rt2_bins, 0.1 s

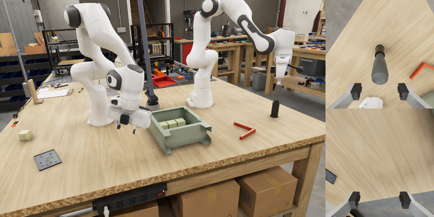R 521 -251 142, -7 -23 -97, 53 82 -23, 68. L 431 667 230, 0 0 -100, 70 -71 0, 62. Camera 1412 -333 582, -89 26 -37, 30 95 -5

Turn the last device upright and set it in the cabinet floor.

0 130 110 128 129 129 107 53 128 128 128 128 128 128 56
